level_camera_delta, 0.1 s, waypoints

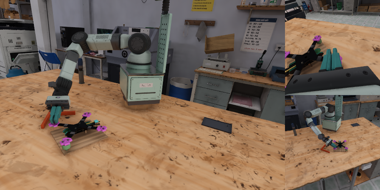R -355 387 627, 18 39 -90, -98 0 -20, 6. Camera 1220, 3 37 93, 100 -7 0

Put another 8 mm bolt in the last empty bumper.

R500500500500499500494
